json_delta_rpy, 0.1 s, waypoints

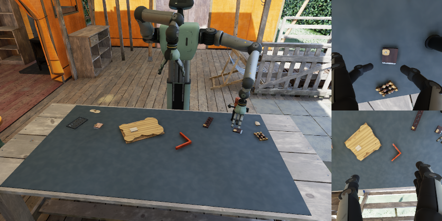R 573 -15 514, 0 0 -100, 0 100 0, 126, tips 0 -75 145, 23 74 147, 0 74 147, -23 74 147. L 432 482 87, 3 -2 -100, -92 38 -3, 59, tips 0 40 136, 23 -100 132, 0 -37 138, -23 -100 132. Base. Camera 1808 84 987, -85 -9 -52, -11 99 0

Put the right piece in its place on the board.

{"right": {"position": {"x": -0.6, "y": 0.2, "z": 0.1}, "index": {"index_x": 0.0, "index_y": -0.1, "index_z": 0.0}, "middle": {"middle_x": 0.0, "middle_y": -0.1, "middle_z": 0.0}, "ring": {"ring_x": 0.0, "ring_y": -0.1, "ring_z": 0.0}}, "left": {"position": {"x": -0.7, "y": 9.7, "z": -27.6}, "rotation": {"roll": 0.1, "pitch": -0.2, "yaw": 0.0}, "thumb": {"thumb_x": 0.0, "thumb_y": -0.4, "thumb_z": 0.0}, "index": {"index_x": 0.0, "index_y": -2.6, "index_z": -2.6}, "middle": {"middle_x": 0.0, "middle_y": 0.2, "middle_z": -0.2}, "ring": {"ring_x": 0.0, "ring_y": -2.6, "ring_z": -2.6}}, "base": {"forward": 0.0, "left": 0.8, "turn_left": 0.0}}
